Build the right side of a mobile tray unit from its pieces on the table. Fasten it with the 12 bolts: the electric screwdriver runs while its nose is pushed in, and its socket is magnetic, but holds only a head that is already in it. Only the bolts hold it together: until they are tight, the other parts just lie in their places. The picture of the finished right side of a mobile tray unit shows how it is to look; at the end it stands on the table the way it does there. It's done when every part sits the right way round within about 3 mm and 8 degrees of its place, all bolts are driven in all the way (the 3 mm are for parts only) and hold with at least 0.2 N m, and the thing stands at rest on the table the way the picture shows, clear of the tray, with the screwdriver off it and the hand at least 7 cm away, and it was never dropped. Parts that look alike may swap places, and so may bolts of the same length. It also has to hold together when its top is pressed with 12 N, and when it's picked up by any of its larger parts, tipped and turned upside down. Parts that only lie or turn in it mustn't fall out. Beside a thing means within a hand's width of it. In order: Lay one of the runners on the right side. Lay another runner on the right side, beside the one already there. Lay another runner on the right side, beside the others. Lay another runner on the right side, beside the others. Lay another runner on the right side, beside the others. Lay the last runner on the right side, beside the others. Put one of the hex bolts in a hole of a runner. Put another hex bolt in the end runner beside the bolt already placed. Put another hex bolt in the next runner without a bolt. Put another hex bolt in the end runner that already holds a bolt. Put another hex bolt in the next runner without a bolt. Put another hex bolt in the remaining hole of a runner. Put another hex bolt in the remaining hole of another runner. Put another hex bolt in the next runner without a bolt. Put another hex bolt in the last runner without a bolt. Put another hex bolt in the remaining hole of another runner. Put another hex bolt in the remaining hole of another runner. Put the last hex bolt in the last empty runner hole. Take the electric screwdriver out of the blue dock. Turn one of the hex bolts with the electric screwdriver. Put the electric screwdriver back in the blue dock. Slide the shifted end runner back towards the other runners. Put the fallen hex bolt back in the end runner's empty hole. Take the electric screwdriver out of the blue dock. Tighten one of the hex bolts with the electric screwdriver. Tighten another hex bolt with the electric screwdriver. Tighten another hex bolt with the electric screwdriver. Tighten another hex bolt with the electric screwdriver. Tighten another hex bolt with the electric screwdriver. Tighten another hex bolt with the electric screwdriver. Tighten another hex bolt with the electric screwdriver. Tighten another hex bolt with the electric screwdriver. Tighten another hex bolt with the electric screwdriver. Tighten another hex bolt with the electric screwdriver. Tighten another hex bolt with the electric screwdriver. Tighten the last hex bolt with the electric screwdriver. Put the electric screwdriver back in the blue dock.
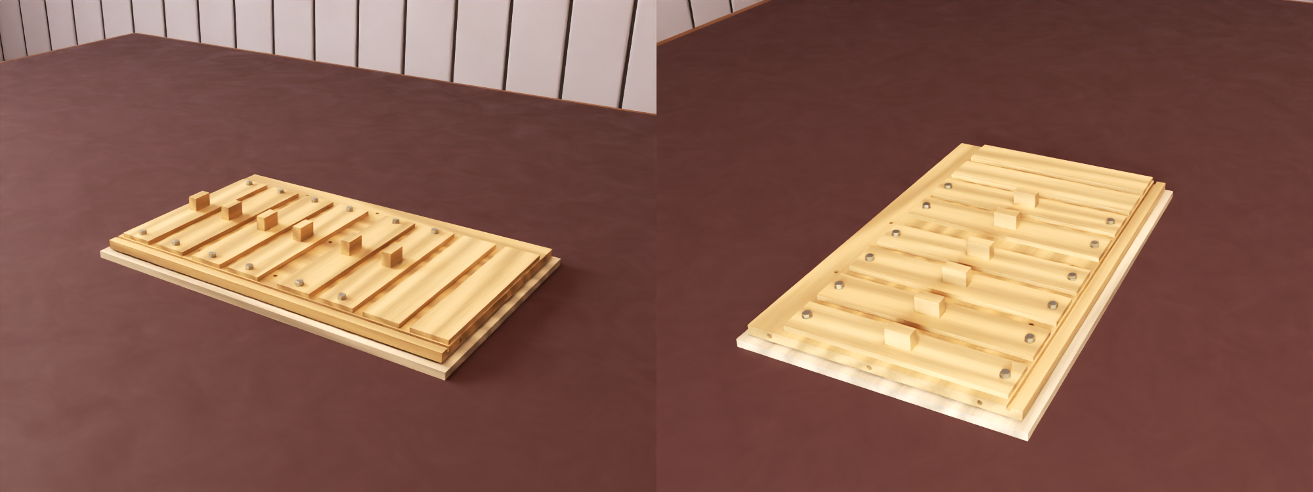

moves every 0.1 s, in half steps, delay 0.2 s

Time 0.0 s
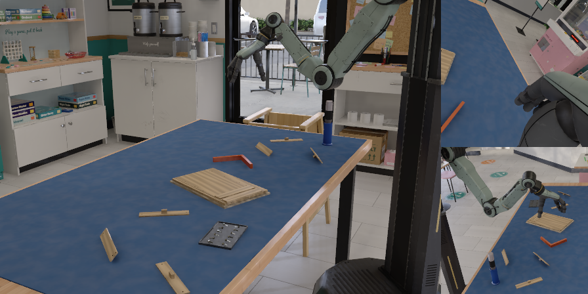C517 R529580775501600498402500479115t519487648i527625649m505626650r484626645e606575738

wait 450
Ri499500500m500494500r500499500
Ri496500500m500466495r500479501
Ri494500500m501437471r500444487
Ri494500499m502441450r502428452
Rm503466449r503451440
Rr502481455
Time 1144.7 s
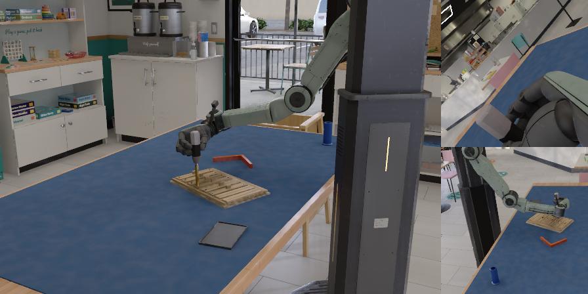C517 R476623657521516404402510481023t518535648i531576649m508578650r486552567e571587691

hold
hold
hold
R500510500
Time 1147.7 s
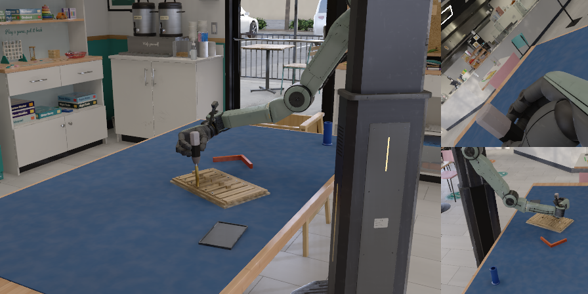C517 R476623658521516404402510481023t518536648i531577650m509578650r486552567e571586691

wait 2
R499510498t503539484
R489508496504502489500
R476506496503502479500
R467508496505500473500
R462510494507500468500
R461512492507500468500
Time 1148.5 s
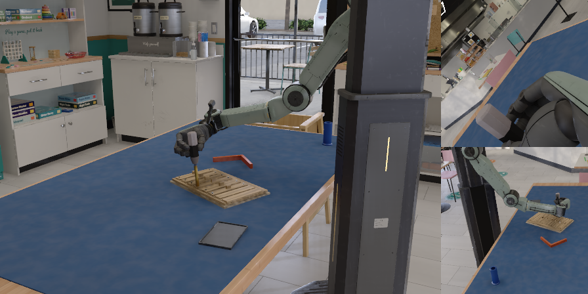C517 R474623657521515403403517481023t518535648i531576650m509578650r486552567e568585691

R463514493508500470500
R473512495506500475500
R483506497505500482500
R492498497
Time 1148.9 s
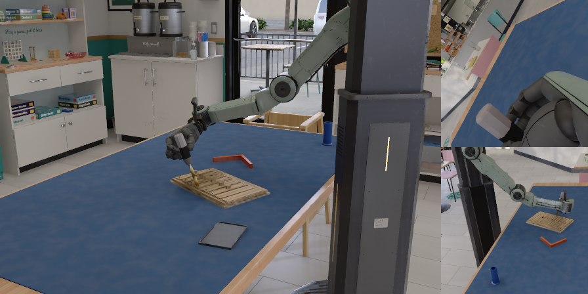C517 R465625656525513404410539482023t518535648i531577650m508578650r486552567e556576693

R499490498
R505484502500502504500
R509478505498502510500
R516476510497504517500t507539484
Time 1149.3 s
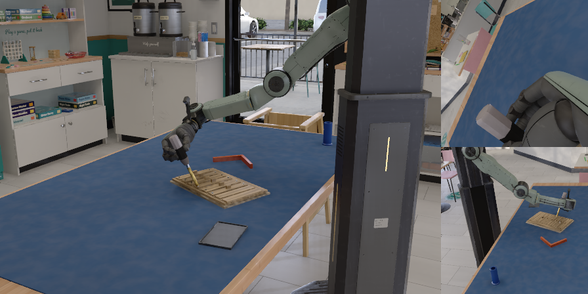C517 R463625655526513404413547482023t516535648i531576650m508579650r486552567e552573693

R519474517497506526500
R525480524497506530500
R525486528497506530500
R524492526495506527500t508539484
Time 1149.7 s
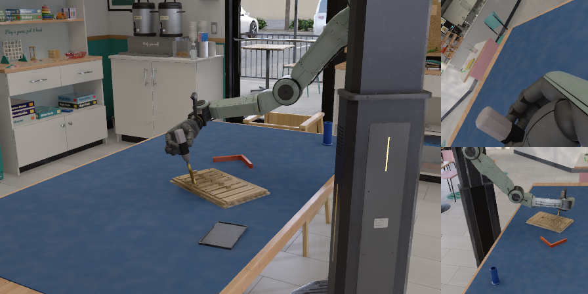C517 R466620658521515404408535485023t515535648i531575649m508579650r486552567e562581692

R519494522494504525500
R512496516495504518500
R507496510498502510500
R504498505500500504500
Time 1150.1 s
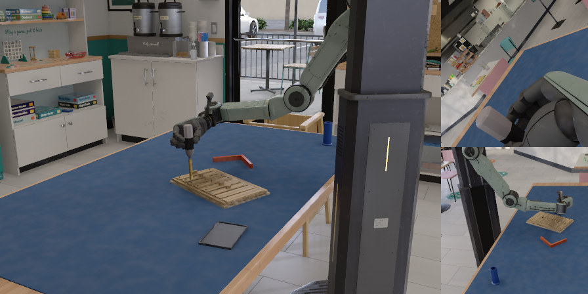C517 R471618663514517402402514489023t516535648i531576649m508579650r486552567e571587692

hold
Rt508539484
hold
hold
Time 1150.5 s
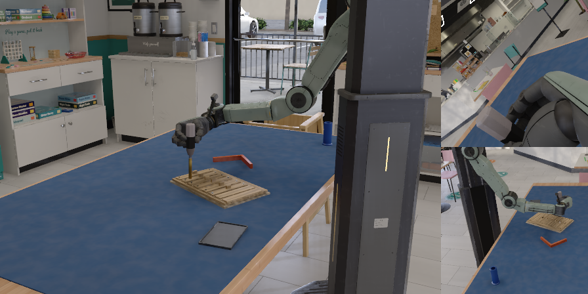C517 R472617664512517402401509490023t516535648i531576649m508579650r486552567e573588692

hold
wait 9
Rt508539483
hold
hold
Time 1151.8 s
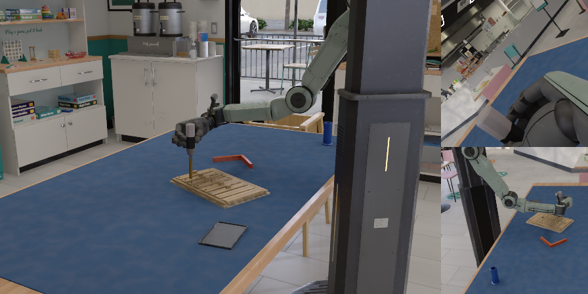C517 R472617664512517402401509490023t516535648i531576650m508579650r486552567e573587692

hold
Rt508539484
hold
hold
hold
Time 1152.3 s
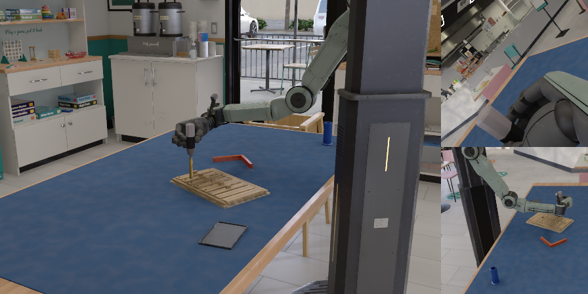C517 R472617664512517402401509490023t517535648i531576650m508578649r486552567e573587692

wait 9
R500500500t507540483m499481492
R498506501
R497510499
hold
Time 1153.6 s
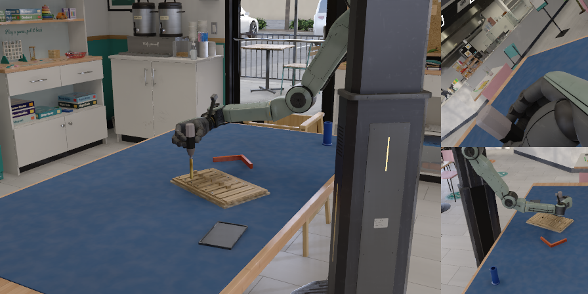C517 R472618664512517402401509490023t517535648i531576650m508578649r486552567e573587692

R500500500
hold
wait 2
R500500500
hold
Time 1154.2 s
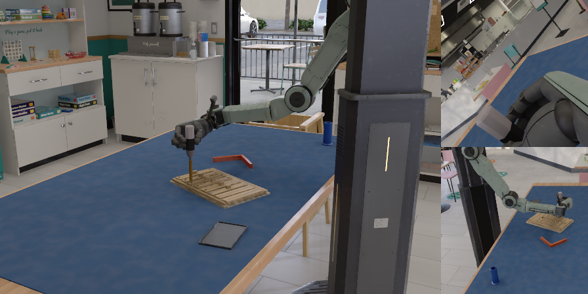C517 R471619664512517402401509490023t517535648i531576650m509578649r486552567e572587693

hold
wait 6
R503498501
R505498502
hold
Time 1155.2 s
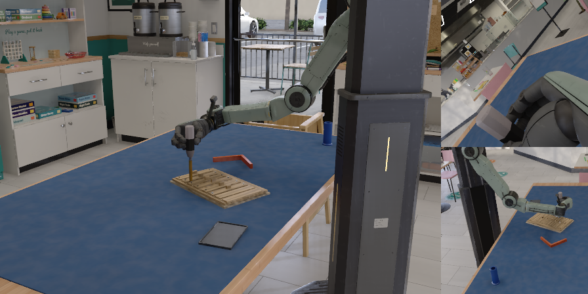C517 R471619664512517402401509490023t517535648i531576650m509578649r486552567e572587693

hold
hold
hold
hold
R500498500
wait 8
R500502500
R500504500
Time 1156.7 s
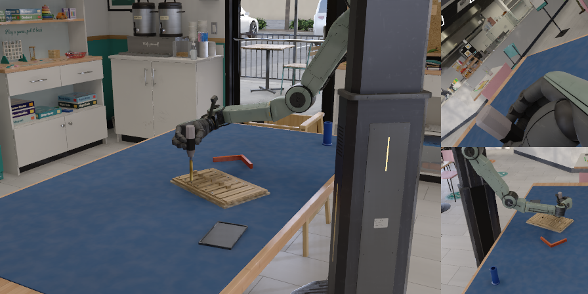C517 R472619665512517402401509490023t517535648i531576650m509578649r486552567e572587693

R500504500
R500504500
hold
hold
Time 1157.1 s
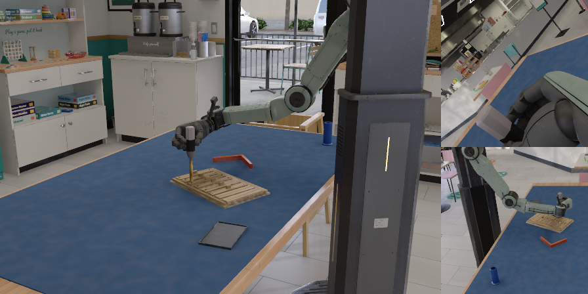C517 R472620664512517402401509489023t517535648i531576650m509578649r486552567e572587693

R503500501
hold
R500500500
hold
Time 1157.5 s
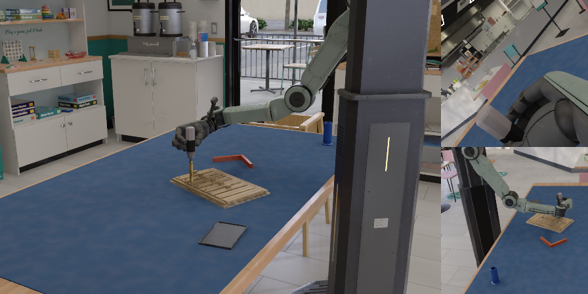C517 R472620665512517402401509490023t517535648i531576650m509578650r486552567e572587693

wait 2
R501500502
R501504502
R500506500
R502508499
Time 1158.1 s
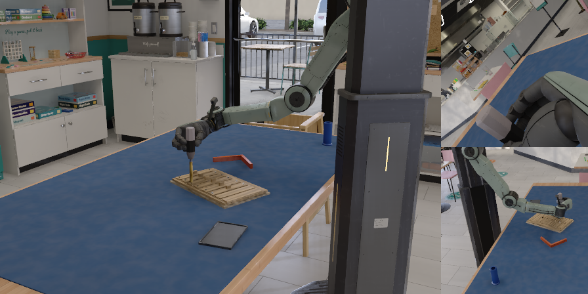C517 R472621665512517402401509489023t517535648i531576650m509578650r486552567e572587693

R502508499
R502508499
R502508499
R502508499
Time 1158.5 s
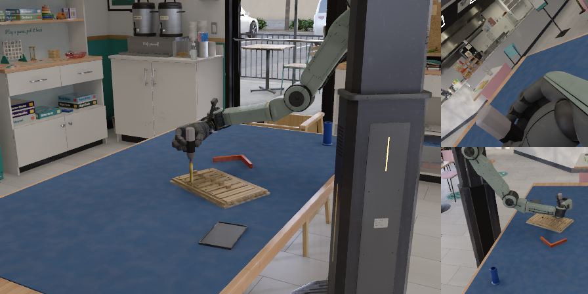C517 R472621665512517402401509490023t517535648i531576650m509578649r486552567e571586693

R502508499
R502510499
hold
Rt506540483
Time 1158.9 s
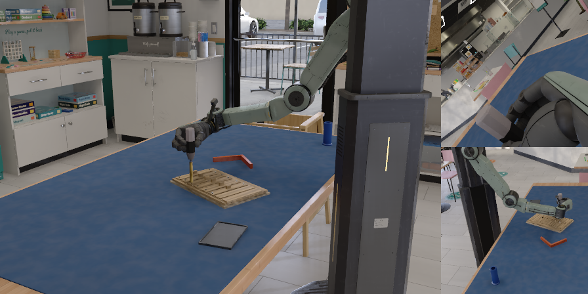C517 R471622665512517402401508490023t518535648i531576650m509578649r486552567e571586693

R502508499
R502510499
hold
hold
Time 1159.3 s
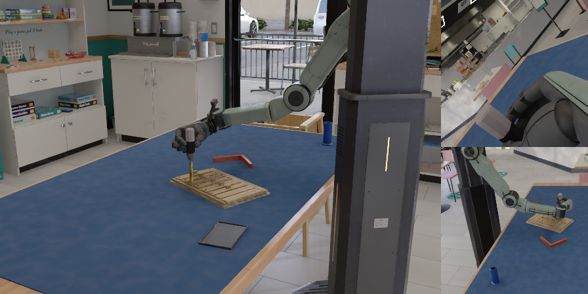C517 R471622665512517402401508490023t518535648i531576650m509578649r486552567e571586693

R504510498t505540483
hold
hold
R502510499
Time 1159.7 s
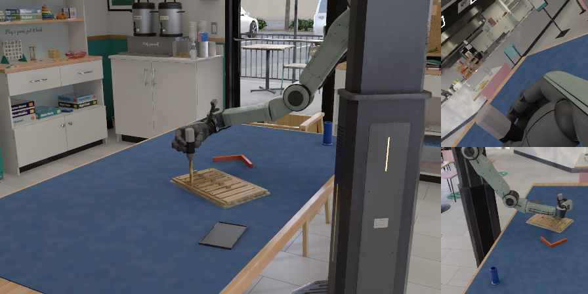C517 R471622665512517402401508490023t518535648i531576650m509578649r486552567e571586693

hold
hold
R504510498
hold
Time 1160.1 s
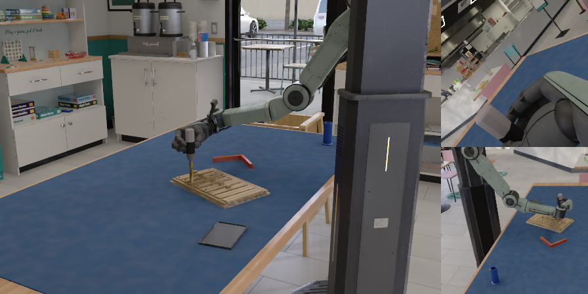C517 R471622665512517402401508490023t518535648i531576650m509578649r486552567e570586694

hold
R502510499
hold
R504510498
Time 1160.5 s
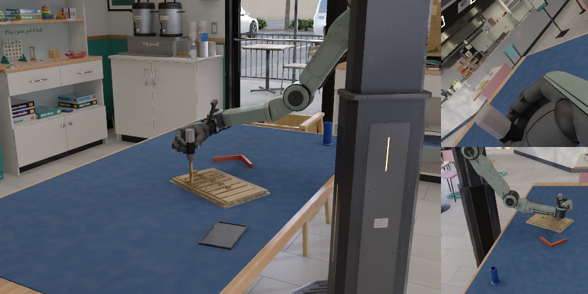C517 R471622665512517402401508490023t518535648i531576650m509578649r486552567e570586694

R504510498
hold
R502510499
R502512499
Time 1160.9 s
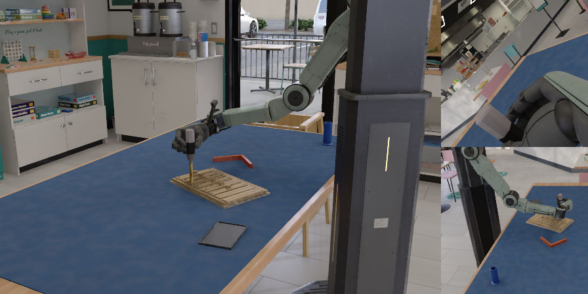C517 R471623665512517402401508490023t518535648i531576650m509578649r486552567e570586694

hold
Rt504540483
hold
hold
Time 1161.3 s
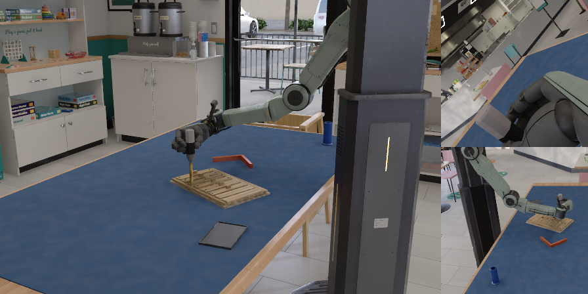C517 R471623665512517402401508490023t518535648i531576650m509578649r486552567e570586694

hold
hold
hold
hold
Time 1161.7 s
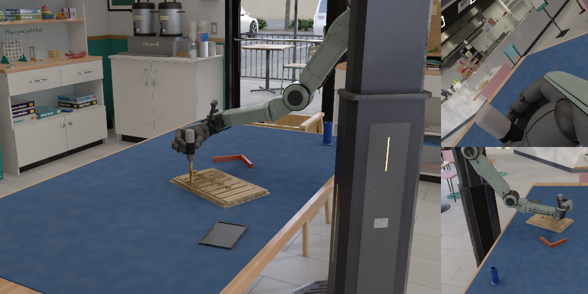C517 R471623665512517402401508490023t518535648i531576650m509578649r486552567e570586694

R504510498
hold
Rt504537485i497478492m498478490
hold
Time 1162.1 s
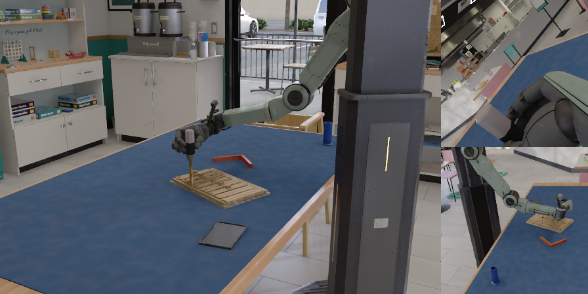C517 R472623665512517402401508489023t517537648i531577650m509580651r486552567e570586694

R501510497t504538484i496479492m498479491
Ri496480493m498480491
hold
hold
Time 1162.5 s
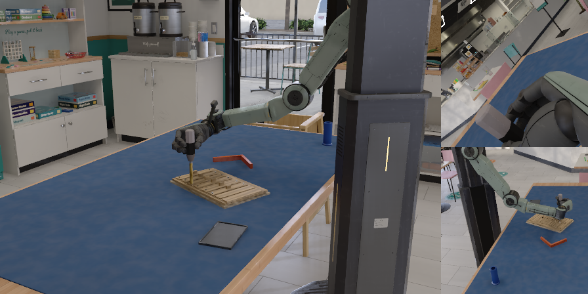C517 R471623665512517402401508489023t518535648i532576650m509579650r486552567e570586694

R504512498
hold
hold
R502510499
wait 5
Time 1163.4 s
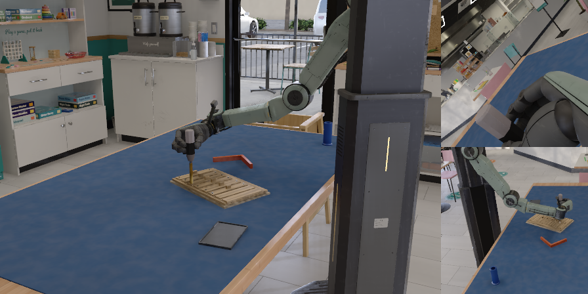C517 R471623665512517402401508490023t518535648i532576650m509579650r486552567e570586694

hold
hold
Rt503539484
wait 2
R496510497502500495500
R486506493502500486500
R474504492502500477500
R466506494504500471500
R463510496505500469500
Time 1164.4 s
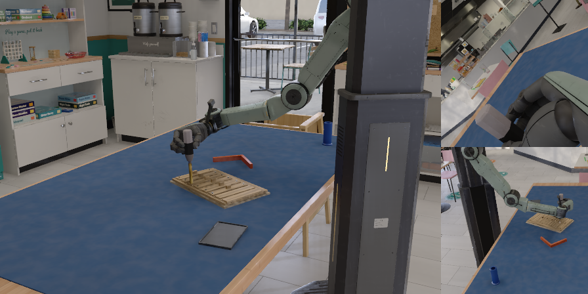C517 R469623664513516402402515490023t518535648i532576650m509579650r486552567e568585694

R462514494506500466500
R467514496506500471500
R477510498506500480500
R486502498503500488500
